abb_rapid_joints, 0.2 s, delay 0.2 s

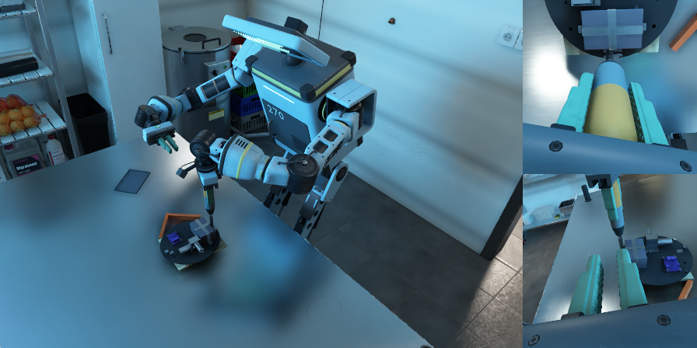R joints 63 40 -36 88 125 -68 110, 529 -137 255, 0 98 -19, 100 0 0, 15. L joints 100 22 -75 84 77 -102 -141, 542 116 201, -2 5 -100, -34 -94 -4, 34. Torso joints 448. Base. Camera 1127 1029 1113, -53 -60 -60, -77 64 5
T_ROB_R: MoveAbsJ [63.0,39.9,-35.6,88.0,125.0,-68.2,109.7], vmax, fine, tool0;
T_ROB_R: g_MoveTo 15.4;
T_ROB_L: MoveAbsJ [99.9,22.4,-74.9,83.9,77.5,-102.1,-141.0], vmax, fine, tool0;
T_ROB_L: g_MoveTo 33.8;
Set_torso [447.8];
Set_base [0.0,0.0,0.0];

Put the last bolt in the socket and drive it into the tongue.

T_ROB_R: MoveAbsJ [62.8,40.0,-35.6,88.3,125.0,-68.1,109.7], vmax, fine, tool0;
T_ROB_L: MoveAbsJ [100.3,22.9,-74.8,85.6,76.6,-101.9,-140.1], vmax, fine, tool0;
T_ROB_L: g_MoveTo 0.0;
Set_base [0.0,0.2,0.0];
